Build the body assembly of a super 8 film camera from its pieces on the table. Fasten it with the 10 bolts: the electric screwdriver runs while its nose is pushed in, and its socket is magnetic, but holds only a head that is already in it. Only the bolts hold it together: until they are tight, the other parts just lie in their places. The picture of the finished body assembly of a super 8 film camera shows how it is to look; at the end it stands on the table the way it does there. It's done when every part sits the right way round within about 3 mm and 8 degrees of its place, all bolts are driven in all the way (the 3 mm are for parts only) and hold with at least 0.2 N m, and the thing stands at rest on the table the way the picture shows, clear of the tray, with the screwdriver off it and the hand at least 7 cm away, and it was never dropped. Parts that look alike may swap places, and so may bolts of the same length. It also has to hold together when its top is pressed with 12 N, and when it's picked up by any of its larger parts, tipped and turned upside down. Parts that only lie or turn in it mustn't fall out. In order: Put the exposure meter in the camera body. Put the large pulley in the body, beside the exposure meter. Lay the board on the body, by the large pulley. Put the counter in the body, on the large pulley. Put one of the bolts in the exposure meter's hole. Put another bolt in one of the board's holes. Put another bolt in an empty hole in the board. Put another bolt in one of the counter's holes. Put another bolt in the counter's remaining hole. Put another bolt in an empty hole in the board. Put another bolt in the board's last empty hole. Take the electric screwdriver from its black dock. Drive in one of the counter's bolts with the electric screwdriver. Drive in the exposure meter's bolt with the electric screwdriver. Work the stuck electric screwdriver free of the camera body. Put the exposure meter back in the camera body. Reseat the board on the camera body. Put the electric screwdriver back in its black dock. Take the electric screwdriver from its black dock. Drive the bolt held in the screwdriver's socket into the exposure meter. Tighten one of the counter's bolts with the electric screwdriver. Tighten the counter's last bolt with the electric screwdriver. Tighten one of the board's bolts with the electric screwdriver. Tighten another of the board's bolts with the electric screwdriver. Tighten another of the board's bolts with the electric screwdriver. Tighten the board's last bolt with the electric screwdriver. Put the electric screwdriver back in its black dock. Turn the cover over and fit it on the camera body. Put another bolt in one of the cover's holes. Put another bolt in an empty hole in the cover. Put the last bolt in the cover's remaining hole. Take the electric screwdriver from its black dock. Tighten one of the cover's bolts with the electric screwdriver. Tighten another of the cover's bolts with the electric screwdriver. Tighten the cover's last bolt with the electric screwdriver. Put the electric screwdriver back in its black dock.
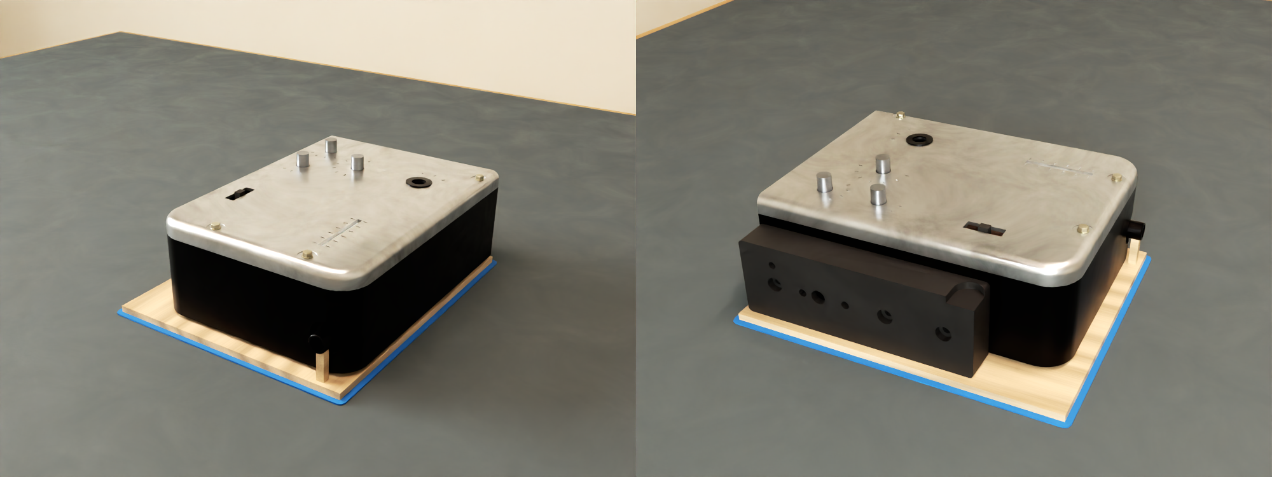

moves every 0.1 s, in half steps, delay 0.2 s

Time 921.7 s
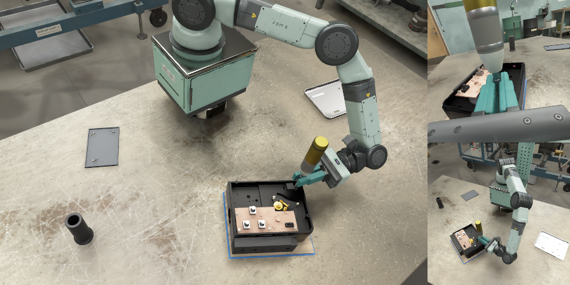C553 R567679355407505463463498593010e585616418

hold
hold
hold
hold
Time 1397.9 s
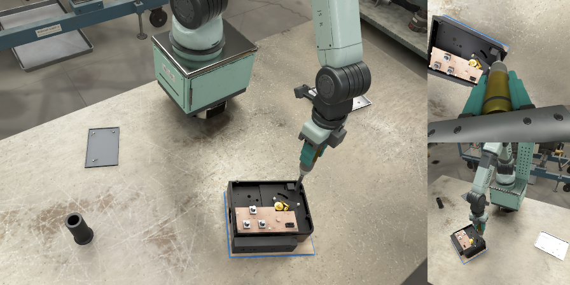C553 R570655357506600495577498564034e539540411

hold
R499502498
hold
hold
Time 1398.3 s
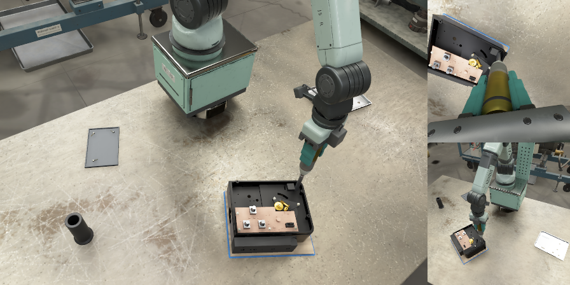C553 R570655357506600495576499565033e539540411

hold
hold
hold
hold
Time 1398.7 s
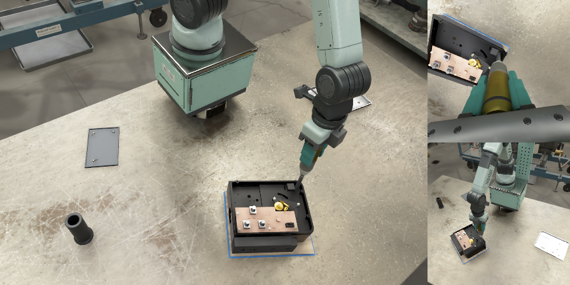C553 R570655357506600495576499565033e539540411

hold
R498502501501500502500
hold
hold
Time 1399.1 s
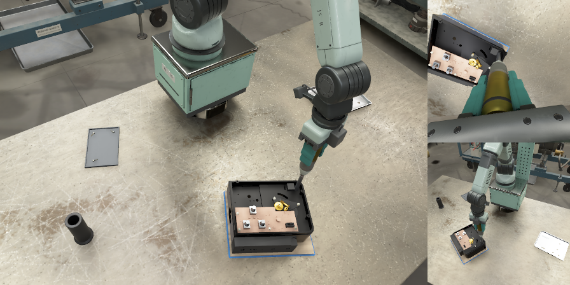C553 R570655357506600495576499565033e539540411

hold
hold
R499502498
R500500500502500499500
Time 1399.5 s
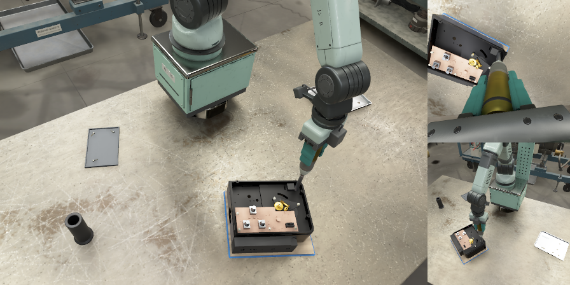C553 R570655357506600495576499565033e539540411

R500500500501500497500
R502500499
R503498501501500497500
hold
